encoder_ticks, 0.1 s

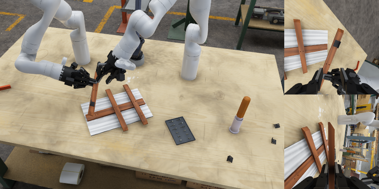R joints 11 49 32 116 -69 95 -97, 397 -130 158, -20 89 -41, -13 39 91, 11. L joints 11 22 -25 102 -21 34 -52, 461 -32 255, 16 -52 -84, 51 -68 52, 40. Camera 1254 307 1014, -69 -15 -71, -21 98 0
2178,2610,2414,3365,1262,3130,950,11,2173,2295,1760,3210,1813,2438,1458,40

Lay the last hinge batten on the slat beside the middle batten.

2176,2611,2413,3364,1262,3131,951,0,2247,2330,1789,3159,1922,2470,1473,40
